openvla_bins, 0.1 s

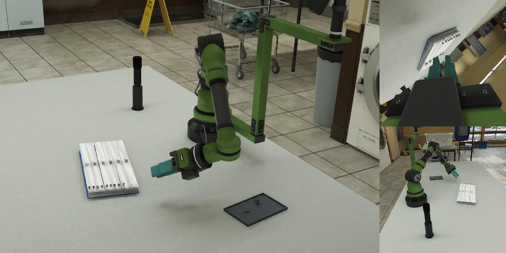R -86 121 1452, -84 32 44, -51 -19 -84, 12. Camera 1538, 3 -92 -40

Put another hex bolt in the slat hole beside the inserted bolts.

139 129 125 106 143 128 33
